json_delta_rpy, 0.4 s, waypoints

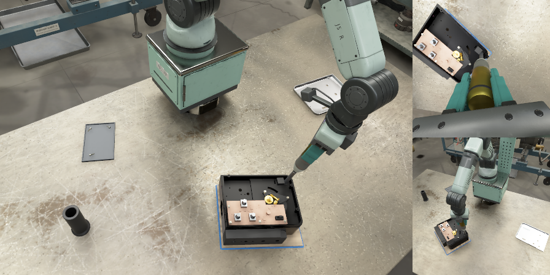R 491 1 234, -12 -4 -99, -35 93 1, 33. Camera 662 -489 829, -46 40 -80, 57 82 8

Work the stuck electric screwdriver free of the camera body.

{"arm": {"position": {"x": -7.6, "y": 1.4, "z": -1.4}, "rotation": {"roll": 0.2, "pitch": -2.7, "yaw": -0.3}, "grip": 0.01}}
